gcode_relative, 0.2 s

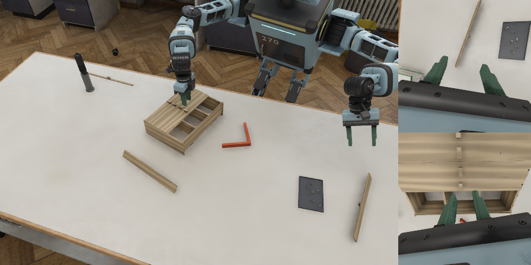R 659 -195 156, 0 6 -100, -99 -15 -1, 30. L 566 520 236, 28 44 -85, 21 -90 -39, 64. Base. Camera 1469 439 1107, -54 -38 -75, -56 83 -2

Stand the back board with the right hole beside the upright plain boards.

T1 G91 G1 X-10.3 Y-1.7 Z13.3 A2.9 B-1.7 C13.1 S35.4
T2 G91 G1 X-4.9 Y16.6 Z-35.7 A0.0 B5.4 C0.0 S64.0
